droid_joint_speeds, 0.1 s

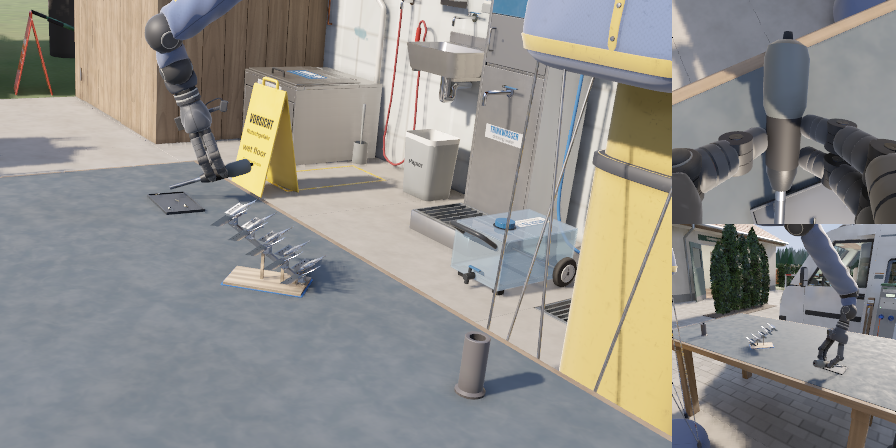R joints 66 69 -112 57 -69 22 16, 453 -853 78, -35 18 -92, 45 89 0, 24, tips 0 -24 176, 15 22 178, -15 23 178. Torso joints 948. Base. Camera 1359 998 657, -54 -78 -32, -84 54 8

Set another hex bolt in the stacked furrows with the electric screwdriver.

[0.00, 0.01, 0.00, 0.01, 0.00, 0.00, 0.00, 0.94, 0.000, 0.000, 0.000, 0.000, 0.000, 0.000, 0.000, 0.000, 0.000, -0.001, 0.000, 0.000, 0.00]
